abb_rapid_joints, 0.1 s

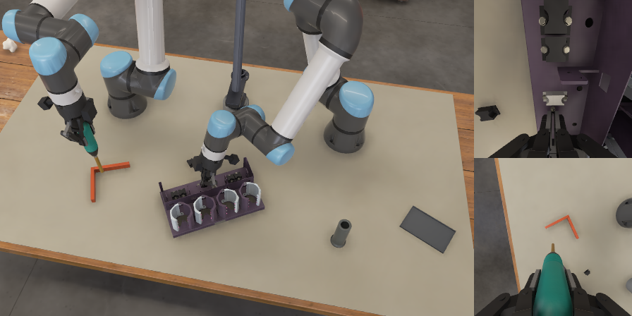R joints -7 -13 103 90 89 -92, 469 -326 1096, 0 2 -100, -100 8 0, 36. L joints 39 19 123 155 85 -20, 377 -32 807, 13 -21 -97, 86 51 0, 3. Camera 1122 219 2011, -58 -11 -81, -19 98 0
T_ROB_R: MoveAbsJ [-6.5,-13.1,103.3,90.3,88.8,-92.0], vmax, fine, tool0;
T_ROB_R: g_MoveTo 35.7;
T_ROB_L: MoveAbsJ [38.7,18.7,123.3,155.2,85.2,-20.1], vmax, fine, tool0;
T_ROB_L: g_MoveTo 2.6;

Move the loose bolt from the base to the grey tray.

T_ROB_R: MoveAbsJ [-6.5,-13.1,103.2,90.1,88.8,-92.0], vmax, fine, tool0;
T_ROB_R: g_MoveTo 26.3;
T_ROB_L: MoveAbsJ [38.7,18.3,123.1,154.6,85.2,-20.1], vmax, fine, tool0;
T_ROB_L: g_MoveTo 0.0;
